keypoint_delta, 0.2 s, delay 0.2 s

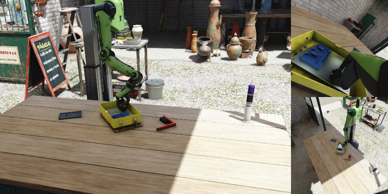R -171 768 1782, -1 100 -2, -95 -1 -32, 15, tips 17 25 124, 15 65 125, 7 45 63, -10 43 56. Base. Camera 1590, -1 37 93, 100 3 0

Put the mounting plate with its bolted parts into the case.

R499503501486500496513500505t505538484i508462480m500500501r500500500 B500500500
